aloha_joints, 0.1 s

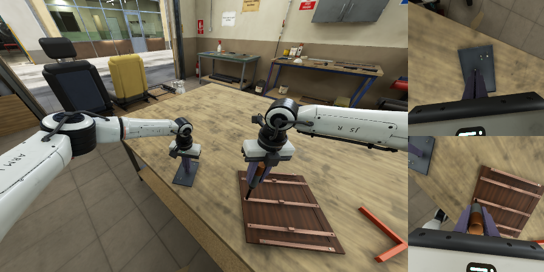R joints 99 28 -102 97 -83 81 53, 464 -103 918, 1 1 -100, 25 -97 0, 30. L joints 85 26 -108 70 -88 70 -137, 551 179 782, 0 0 -100, 2 100 0, 2. Torso joints 353. Base. Camera 154 17 1334, 77 15 -62, 20 -98 0
[1.478, 0.452, -1.880, 1.218, -1.529, 1.214, -2.388, 0.01, 1.726, 0.496, -1.774, 1.694, -1.456, 1.420, 0.928, 0.24, 0.353, 0.000, 0.000, 0.000]

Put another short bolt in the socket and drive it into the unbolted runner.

[1.511, 0.488, -1.884, 1.282, -1.481, 1.161, -2.276, 0.00, 1.724, 0.492, -1.776, 1.688, -1.452, 1.426, 0.925, 0.00, 0.349, 0.000, 0.000, 0.000]
